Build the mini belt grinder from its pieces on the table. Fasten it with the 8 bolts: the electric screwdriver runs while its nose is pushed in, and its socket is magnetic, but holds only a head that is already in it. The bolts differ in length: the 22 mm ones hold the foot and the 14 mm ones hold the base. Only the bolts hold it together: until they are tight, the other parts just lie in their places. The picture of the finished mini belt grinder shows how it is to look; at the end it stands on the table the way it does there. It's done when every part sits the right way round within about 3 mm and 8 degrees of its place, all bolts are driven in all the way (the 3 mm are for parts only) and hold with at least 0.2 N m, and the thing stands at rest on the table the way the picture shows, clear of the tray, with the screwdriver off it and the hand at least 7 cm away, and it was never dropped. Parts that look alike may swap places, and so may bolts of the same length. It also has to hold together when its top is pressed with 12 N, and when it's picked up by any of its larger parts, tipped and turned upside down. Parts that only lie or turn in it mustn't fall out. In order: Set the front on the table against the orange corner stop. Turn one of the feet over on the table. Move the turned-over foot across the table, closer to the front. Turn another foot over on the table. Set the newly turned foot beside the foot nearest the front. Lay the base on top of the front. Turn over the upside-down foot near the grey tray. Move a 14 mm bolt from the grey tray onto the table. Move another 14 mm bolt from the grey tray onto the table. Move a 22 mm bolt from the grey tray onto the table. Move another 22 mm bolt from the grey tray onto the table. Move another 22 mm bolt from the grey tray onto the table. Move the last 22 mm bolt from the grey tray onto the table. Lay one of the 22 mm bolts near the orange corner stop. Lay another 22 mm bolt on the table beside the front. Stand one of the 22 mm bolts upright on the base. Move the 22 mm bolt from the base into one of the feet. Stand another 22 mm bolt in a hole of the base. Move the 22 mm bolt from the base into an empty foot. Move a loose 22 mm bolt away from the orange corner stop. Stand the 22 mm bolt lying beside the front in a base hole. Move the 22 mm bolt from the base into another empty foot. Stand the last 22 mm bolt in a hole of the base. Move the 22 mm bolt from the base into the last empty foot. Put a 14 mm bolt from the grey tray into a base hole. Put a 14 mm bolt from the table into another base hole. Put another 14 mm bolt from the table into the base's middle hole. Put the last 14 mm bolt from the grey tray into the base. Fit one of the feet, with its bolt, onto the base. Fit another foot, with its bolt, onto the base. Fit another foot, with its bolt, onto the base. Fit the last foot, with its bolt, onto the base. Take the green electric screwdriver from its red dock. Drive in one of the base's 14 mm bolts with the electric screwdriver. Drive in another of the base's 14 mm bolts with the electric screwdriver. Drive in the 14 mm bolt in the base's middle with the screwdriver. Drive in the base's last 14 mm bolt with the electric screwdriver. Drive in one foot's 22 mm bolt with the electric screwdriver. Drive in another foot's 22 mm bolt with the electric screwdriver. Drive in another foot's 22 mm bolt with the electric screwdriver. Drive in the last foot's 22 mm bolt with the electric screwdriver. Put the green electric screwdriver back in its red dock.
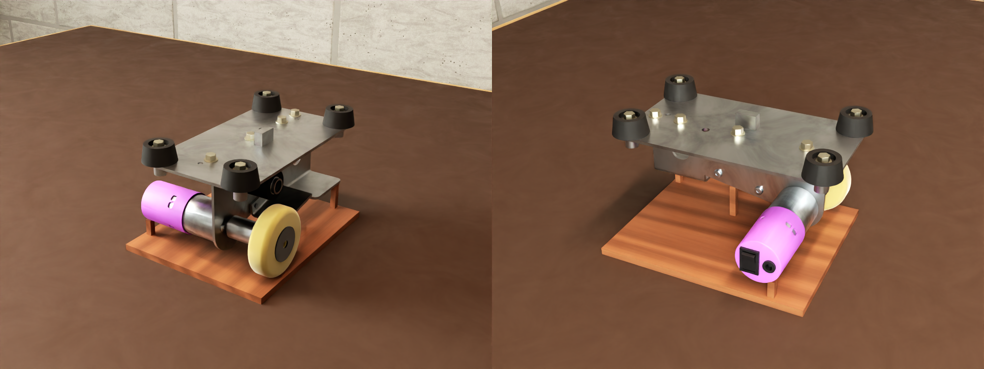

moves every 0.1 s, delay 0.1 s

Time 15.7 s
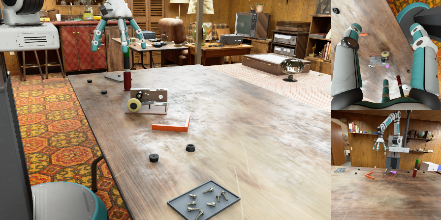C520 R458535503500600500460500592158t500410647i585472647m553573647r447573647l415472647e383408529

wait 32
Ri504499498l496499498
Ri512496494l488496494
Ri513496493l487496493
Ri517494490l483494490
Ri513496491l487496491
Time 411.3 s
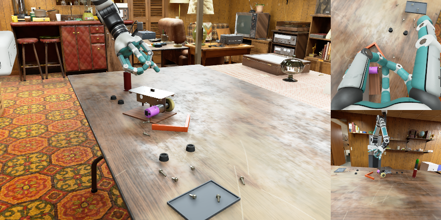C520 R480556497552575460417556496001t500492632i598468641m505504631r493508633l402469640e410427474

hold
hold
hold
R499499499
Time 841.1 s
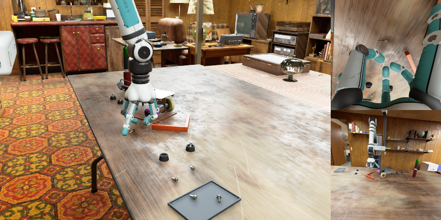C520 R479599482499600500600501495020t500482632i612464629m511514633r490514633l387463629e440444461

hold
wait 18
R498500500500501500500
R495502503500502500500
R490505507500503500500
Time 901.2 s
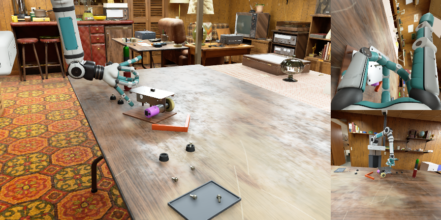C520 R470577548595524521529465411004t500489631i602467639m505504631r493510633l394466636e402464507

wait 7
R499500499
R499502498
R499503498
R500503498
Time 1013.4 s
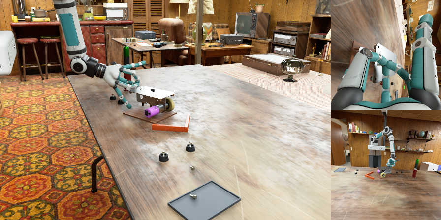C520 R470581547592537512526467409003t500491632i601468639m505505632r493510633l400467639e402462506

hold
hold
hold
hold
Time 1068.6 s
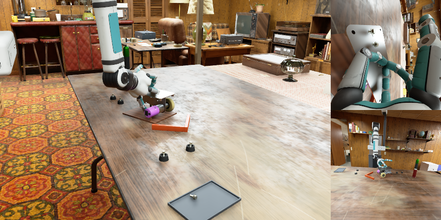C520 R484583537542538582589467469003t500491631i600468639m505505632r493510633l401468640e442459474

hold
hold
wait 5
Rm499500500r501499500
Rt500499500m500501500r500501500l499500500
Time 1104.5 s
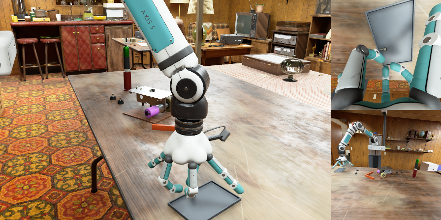C520 R514602391500600500453500412019t500483632i612464630m511514632r489514633l387464629e453459407

R509512504500503499500
R503511502
R500508502
R499506501
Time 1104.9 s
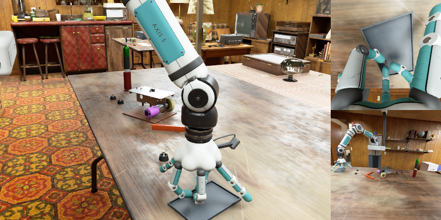C520 R518608393500600500449500414019t500483632i612464630m511514632r489514633l387464629e456466408

hold
hold
hold
hold
hold
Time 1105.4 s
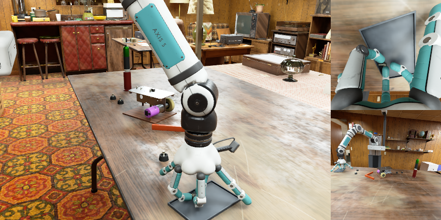C520 R518609393500600500449500414019t500483632i612464630m511514632r489514633l387464629e456467408

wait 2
R499500501
hold
R499500500
R499500500
Rt500502500m498498500r502498500
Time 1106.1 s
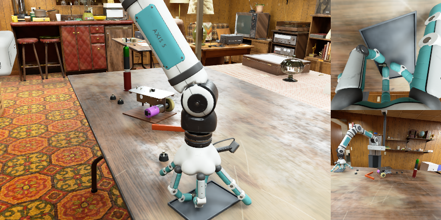C520 R518610393500600500449500414019t500483632i612464630m511514632r489514633l387464629e456467408

Rt500505500m497496500r503496500
Rr503496500
Rt500505500m497496500r503496500
Rt500505500m497496500r503496500
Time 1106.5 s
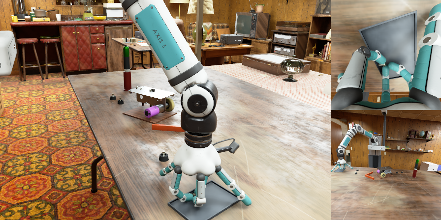C520 R518610393500600500449500414011t500487632i612464630m508511633r492511633l387464629e457467408

Rt500499500m497496500r500500499
Rm497496500r500500499
Rm496495501
R499500500t500501499m499499499r501499499
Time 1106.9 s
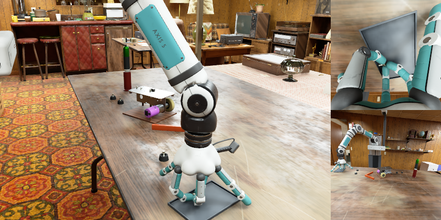C520 R518610393500600500449500414008t500486633i612464630m505507633r492511633l387464629e457467408

Rt500504498i499500501m499499498r502497498l502500502
Ri496501503l504501504
Ri495502504l505501505
Ri495502504l505502504
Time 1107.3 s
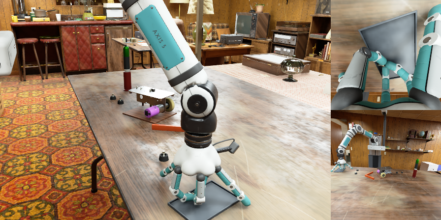C520 R518610393500600500449500414004t500489632i610464632m505505632r492510632l390464631e457467408

Ri494502505l504501503
R499498500i494502504l503501503
R499495500i494502504l505502504
R499495501l504501503
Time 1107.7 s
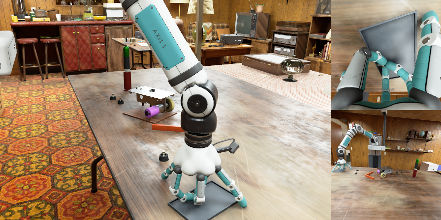C520 R518610393500600500449500414004t500489632i603467637m505505632r492510632l394466636e457467408

Ri498501502l502501501
Rl501500500
Ri499500501l502500501
Rl502501502
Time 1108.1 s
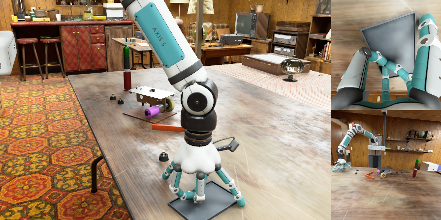C520 R518609393500600500449500414004t500489631i601468639m505505632r492510632l398467638e456466408

hold
hold
Rl499500499
hold
hold
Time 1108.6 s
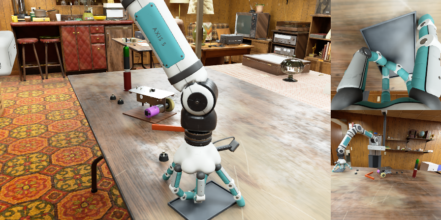C520 R518609393500600500449500414004t500489631i600468639m505505632r492510632l400468640e456466408

Rl501500500
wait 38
R499496499
R499492499
R499487501500498500500
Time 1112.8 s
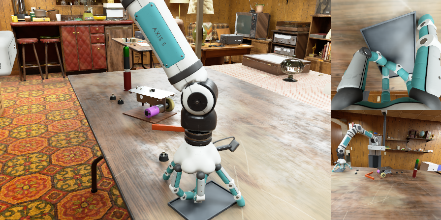C520 R518609393500600500449500414004t500489631i600468639m505505632r492510632l400468639e456466408

R498484503499495499500
R497481506498488498500
R497478510498480497500
R497477512497475496500
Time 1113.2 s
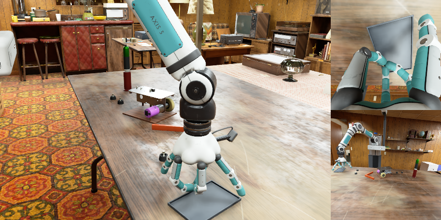C520 R518602394502600498457499410004t500489631i600467639m505505632r492510632l400468639e454460410

R497476512497473496500
R497478511497473495500
R497482511498473495500
R496487511499472495500
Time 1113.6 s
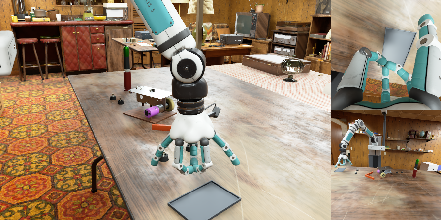C520 R517593399509599496494497400004t500489631i600467639m505505632r492510632l400468639e450450413

R496491511499472495500
R496493511500473494500
R496493512500474493500
R496492513501477493500
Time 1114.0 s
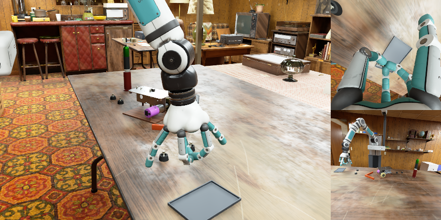C520 R517589403517599500530494405004t500489631i600467639m505505632r492510632l400468639e446444415

R496491515501481493500
R496491515502483493500
R496491516502485493500
R496491517503488492500
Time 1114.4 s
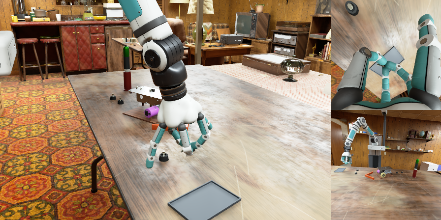C520 R515585411527596509560491420004t500489631i600467639m505505632r492510632l400468639e443440415

R496489519504490491500
R495489519504491491500
R496490520504491491500t500501500
R497491521505490491500
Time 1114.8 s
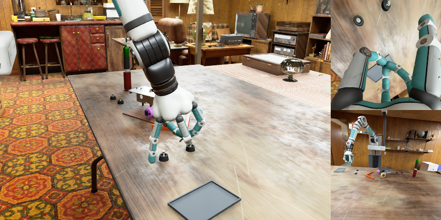C520 R514581419536591518570486430004t500489631i600467639m505505632r492510632l400468639e440436416

R496491524506489490500
R495489528508488488500
R494488530509487487500
R493488530510487487500
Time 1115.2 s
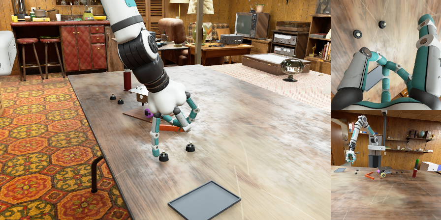C520 R512577429545583533578481440004t500489632i600467639m505505632r492510632l400468639e438434417

R494490531510486488500
R495492532511486489500
R495495532512486489500
R495498531513486489500
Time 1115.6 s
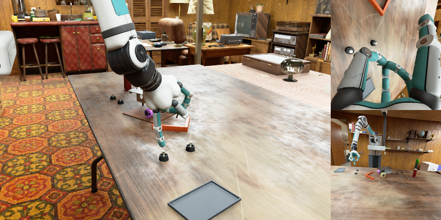C520 R510573444550568553585474453004t500489632i600467639m505505632r492510632l400468639e440436417

R494500531513485490500
R493500531513485491500
R493499532511485494500
R494498532507486497500
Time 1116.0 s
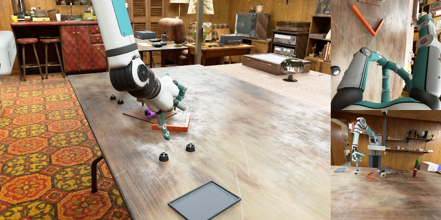C520 R508572456546552572589470465004t500489632i600467639m505505632r492510632l400468639e447444416

R495498532503486498500
R495498532501485499500
R495498533500485500500
R495499533500486500500
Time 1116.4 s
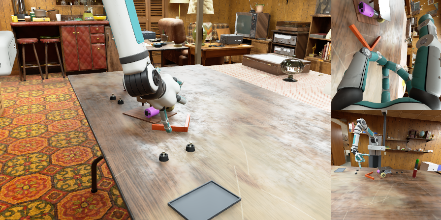C520 R506571470532543584593468481004t500489632i600467639m505505632r492510632l400468639e450449422

R495500534500486500500
R496500534500486500500
R496499533500486500500
R495499532500486500500
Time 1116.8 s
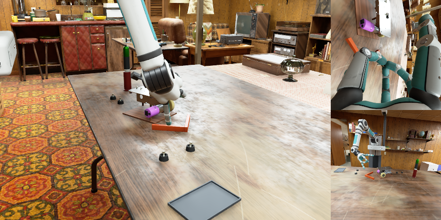C520 R503571487511544589595468504004t500489632i600467639m505505632r492510632l400468639e452452430

R495499531500485500500
R495498532501485500500
R495499534501486500500
R495498535500486500500
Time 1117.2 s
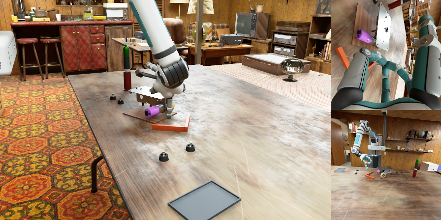C520 R500571501491543590592468525004t500489632i600467639m505505632r492510632l400468639e454457438

R495500534500487500500
R494503532500490500500
R492508529500494499500
R492510526
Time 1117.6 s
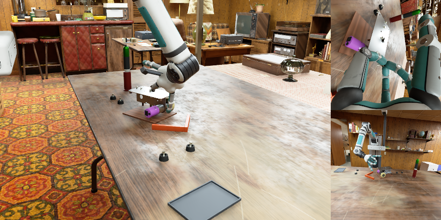C520 R498572516474543586586469541004t500489632i600467639m505505632r492510632l400468639e455462448

R492511522501499500500
R494510518
R495509514
R497506510
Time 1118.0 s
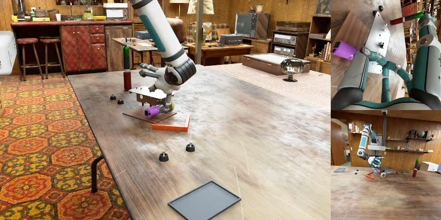C520 R494577526472543586584468544004t500489632i600467639m505505632r492510632l400468639e455467454

R497504506
hold
hold
hold
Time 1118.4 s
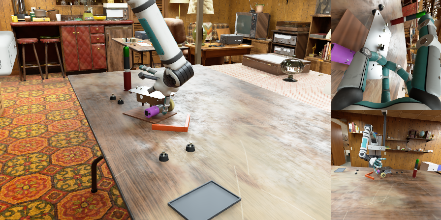C520 R493579529472543586584468544004t500489632i600467639m505505632r492510632l400468639e455469456

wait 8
R500500499
R501502498
R500503497
R499504498
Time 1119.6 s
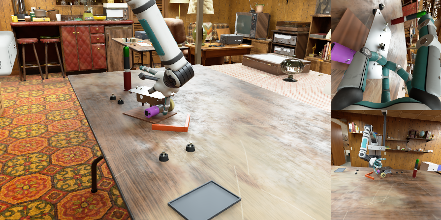C520 R494580529472543586584468543004t500489632i600467639m505505632r492510632l400468639e455470456

R499503499
R500502499
R500501499
hold
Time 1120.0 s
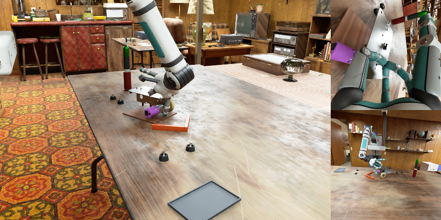C520 R494582529472543586584468543004t500489632i600467639m505505632r492510632l400468639e456471456

hold
R499499499
R499500499
hold
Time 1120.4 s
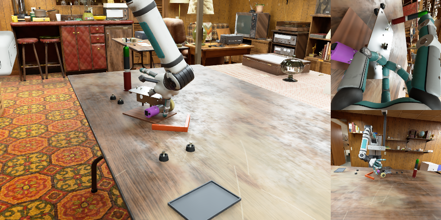C520 R494582529472543586584468543004t500489632i600467639m505505632r492510632l400468639e456471456

hold
R500499499
hold
R499500498
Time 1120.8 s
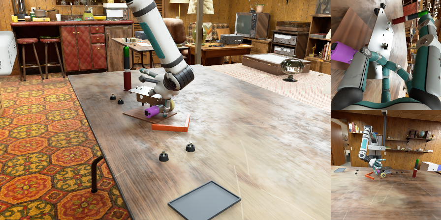C520 R494582529472543586584468543004t500489632i600467639m505505632r492510632l400468639e456472456

hold
R500500499
hold
R499500499
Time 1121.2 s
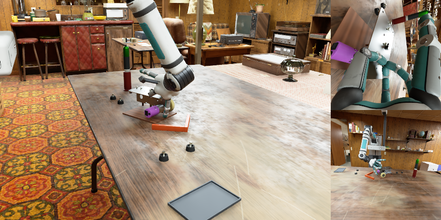C520 R494583529472543586584468543004t500489632i600467639m505505632r492510632l400468639e456472456

Rt500501499
hold
Rr502498499
hold
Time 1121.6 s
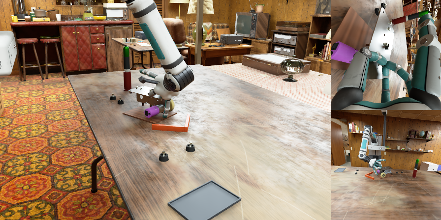C520 R494583529472543586584468543004t500490632i600467639m505505632r492510632l400468639e456472456

hold
hold
hold
hold
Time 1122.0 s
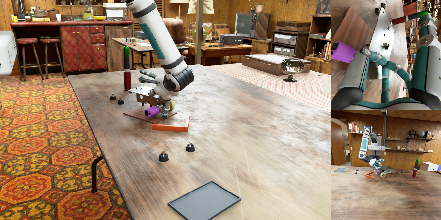C520 R494583529472543586584468543003t500490632i600467639m505505632r493509633l400468639e456472456

hold
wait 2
R500500499
hold
R499500499
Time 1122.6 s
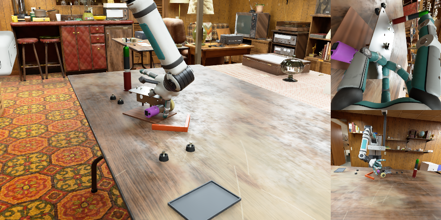C520 R494583529472543586584468543003t500490631i600467639m505505632r493509633l400468639e456472456

hold
R499500500
hold
hold
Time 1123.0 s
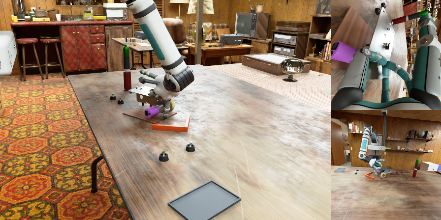C520 R494583529472543586584468543003t500490631i600467639m505505632r493509633l400468639e456472456

hold
hold
hold
hold
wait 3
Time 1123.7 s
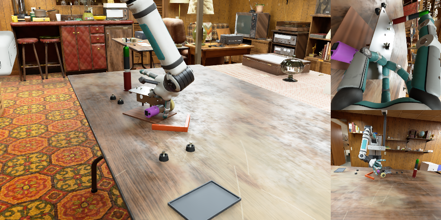C520 R494583529472543586584468543003t500490631i600467639m505505632r493509633l400468639e456472456

hold
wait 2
Rr501499500
Rt500499500m500501500r500501500
hold
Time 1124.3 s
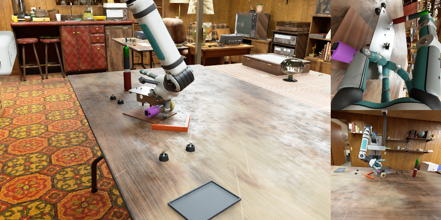C520 R494583529472543586584468543003t500490631i600467639m505505632r493510633l400468639e456472456

Rt500498500m501501500r499501500
Rm501501500r499501500
Rt500498500m501502500
Rt500498500
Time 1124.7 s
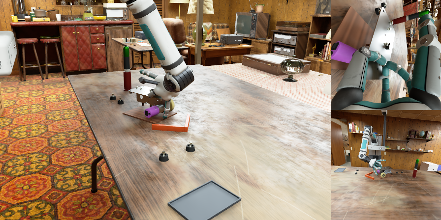C520 R494583529472543586584468543007t500488631i600467639m506506632r492511633l400468639e456473456

hold
R499497499t500494501i502499498m503505500r498503500l498499499
R499495499t500492502i507498495m505507501r497504500l493498495
Rt500495501i510497493m504507501r498503500l491497493
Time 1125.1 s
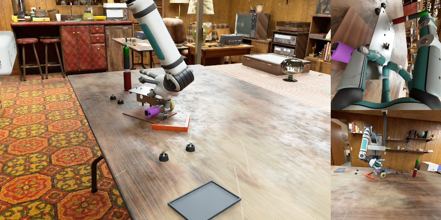C520 R494583529472543586584468543013t500484632i601467639m508509632r491512633l399467638e456472456

R500497499t500499501i509497493l491497493
Rt500501500i506498495l493498495
Rt500501500i504499496l496499496
Rl498499498
